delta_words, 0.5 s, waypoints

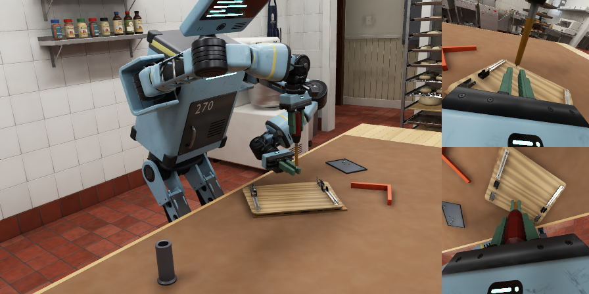R 227 352 1335, 1 100 1, -73 1 -68, 30. L 222 503 1344, 47 15 -87, -88 0 -48, 13. Base. Camera 1352, -2 29 96, 100 6 0

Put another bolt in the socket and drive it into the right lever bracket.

R up 12 close 30 L right 0 tipaway 0 B500500500
